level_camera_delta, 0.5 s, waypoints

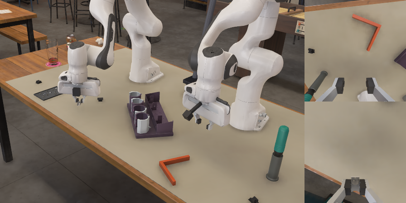R -323 813 1554, -1 100 -1, 99 0 -11, 14. L 217 675 1138, 0 100 0, -65 0 76, 40. Camera 888, 2 46 89, 100 -4 0

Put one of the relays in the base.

R624440483501547499494 L595565411499558500500
